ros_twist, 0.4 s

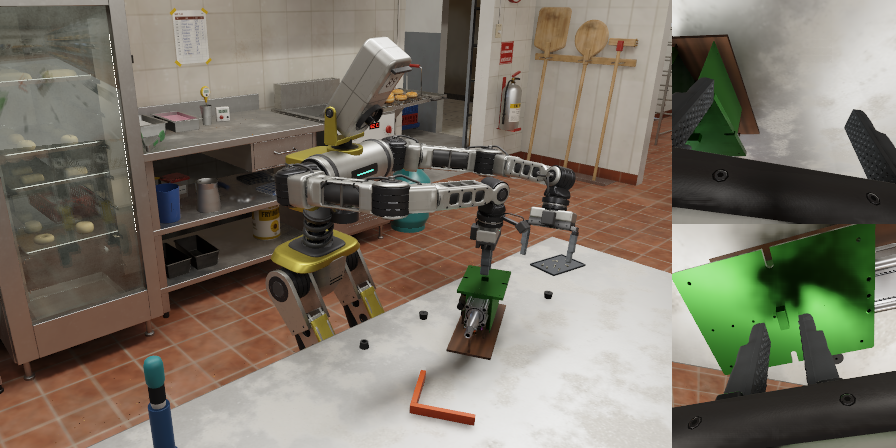R 472 48 149, -1 0 -100, 29 -96 0, 25. L 568 205 159, 8 -39 -92, 100 4 7, 110. Base. Camera 1068 -1264 798, -60 72 -35, 77 64 -1

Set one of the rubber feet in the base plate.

right_twist: {linear: {x: 0.000, y: 0.000, z: 0.000}, angular: {x: 0.00, y: 0.00, z: 0.00}}
right_gripper: {position: 0.025}
left_twist: {linear: {x: 0.001, y: 0.113, z: 0.010}, angular: {x: 0.67, y: 0.11, z: -0.06}}
left_gripper: {position: 0.110}
cmd_vel: {linear: {x: 0.000, y: 0.000}, angular: {z: 0.000}}
